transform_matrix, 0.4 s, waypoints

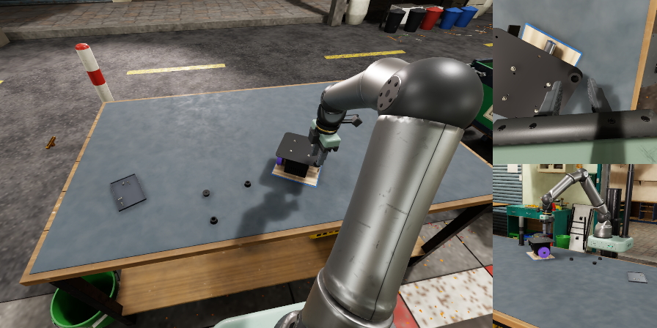R 527 -206 146, 1 0 -100, -100 0 -1, 37. Base. Camera 12 135 694, 69 -13 -71, -18 -98 0
matrix: 0.002 -1.000 0.008 0.527 -1.000 -0.002 0.001 -0.206 -0.001 -0.008 -1.000 0.146; gripper: 0.037
base: 0.000 0.000 0.000

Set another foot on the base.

matrix: 0.003 -1.000 0.004 0.542 -1.000 -0.003 0.001 -0.127 -0.001 -0.004 -1.000 0.146; gripper: 0.050
